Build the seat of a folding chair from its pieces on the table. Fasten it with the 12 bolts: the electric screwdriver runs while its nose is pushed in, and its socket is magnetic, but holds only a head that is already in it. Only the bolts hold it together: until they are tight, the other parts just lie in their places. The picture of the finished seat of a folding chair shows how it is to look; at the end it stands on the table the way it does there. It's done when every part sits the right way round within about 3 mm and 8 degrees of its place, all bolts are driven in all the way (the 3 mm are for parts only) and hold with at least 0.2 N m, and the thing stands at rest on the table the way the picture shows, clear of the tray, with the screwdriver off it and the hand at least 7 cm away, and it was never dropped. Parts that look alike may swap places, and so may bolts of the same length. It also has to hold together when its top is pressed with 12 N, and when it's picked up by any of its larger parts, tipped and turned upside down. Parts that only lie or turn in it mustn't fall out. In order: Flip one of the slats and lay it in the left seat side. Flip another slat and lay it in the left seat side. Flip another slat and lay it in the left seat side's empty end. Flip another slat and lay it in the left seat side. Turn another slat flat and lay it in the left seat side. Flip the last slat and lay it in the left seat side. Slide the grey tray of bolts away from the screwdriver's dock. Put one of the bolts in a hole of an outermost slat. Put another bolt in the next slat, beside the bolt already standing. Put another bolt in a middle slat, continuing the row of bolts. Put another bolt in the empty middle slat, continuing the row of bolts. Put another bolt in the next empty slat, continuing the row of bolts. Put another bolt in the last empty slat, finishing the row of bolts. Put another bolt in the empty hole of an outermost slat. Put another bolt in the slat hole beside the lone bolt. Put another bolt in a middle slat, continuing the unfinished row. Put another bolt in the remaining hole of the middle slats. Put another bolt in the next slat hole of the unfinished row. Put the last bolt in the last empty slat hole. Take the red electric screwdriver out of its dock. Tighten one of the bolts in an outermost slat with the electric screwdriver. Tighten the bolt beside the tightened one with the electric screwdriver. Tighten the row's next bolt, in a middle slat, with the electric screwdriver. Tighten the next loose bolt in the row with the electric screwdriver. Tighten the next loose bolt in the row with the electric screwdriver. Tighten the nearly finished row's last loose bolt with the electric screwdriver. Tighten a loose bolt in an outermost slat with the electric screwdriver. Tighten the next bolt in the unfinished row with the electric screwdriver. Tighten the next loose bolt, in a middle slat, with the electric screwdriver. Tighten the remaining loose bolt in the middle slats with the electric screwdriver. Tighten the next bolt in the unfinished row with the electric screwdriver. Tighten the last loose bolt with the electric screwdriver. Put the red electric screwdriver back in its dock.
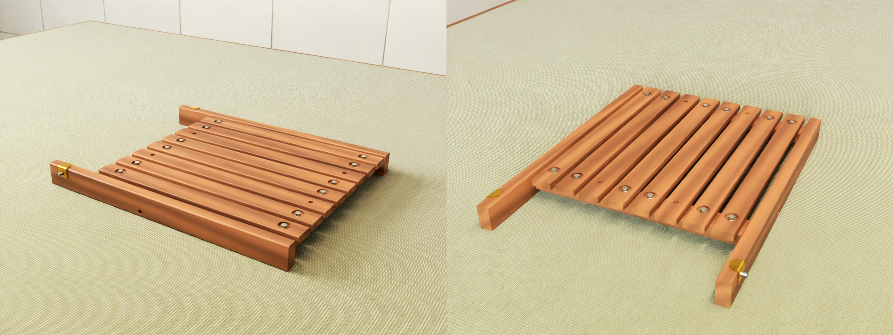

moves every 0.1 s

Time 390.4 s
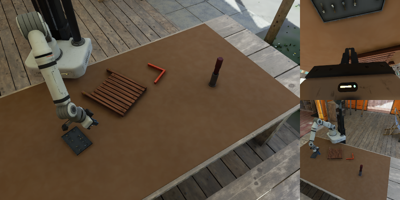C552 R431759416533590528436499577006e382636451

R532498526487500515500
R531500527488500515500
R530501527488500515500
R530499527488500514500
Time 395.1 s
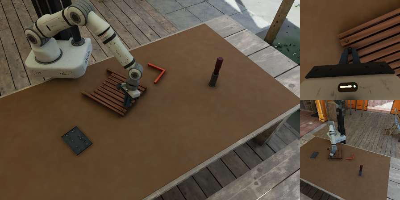C552 R467764448474594479436500577013e423643488

hold
hold
hold
hold
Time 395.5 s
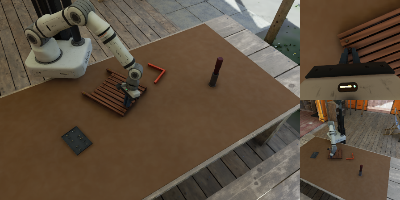C552 R467764448474594479436500577013e423643488

hold
hold
hold
hold
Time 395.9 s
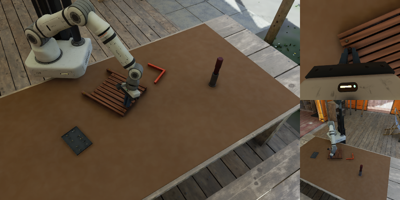C552 R467764448474594479436500577013e423643488

hold
hold
hold
hold
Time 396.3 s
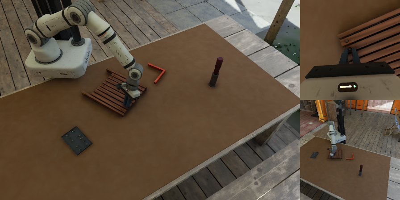C552 R467764448474594479436500577013e423643488

hold
hold
hold
hold
